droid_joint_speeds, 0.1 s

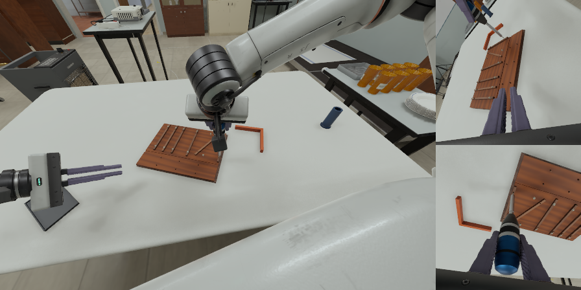R joints 123 27 -115 123 -99 82 -62, 461 -147 179, 49 -23 -84, 42 91 0, 38. L joints 24 62 -29 102 116 -59 70, 468 192 93, 22 -83 -51, -78 16 -61, 9. Torso joints 287. Base. Head -20 50. Camera 143 -26 492, 60 -22 -77, -34 -94 0

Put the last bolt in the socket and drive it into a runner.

[0.00, 0.00, 0.00, -0.01, 0.00, 0.00, 0.00, 0.79, 0.19, 0.05, 0.00, -0.13, -0.21, -0.32, -0.49, 0.93, 0.000, 0.000, 0.000, 0.00, 0.00, 0.00]
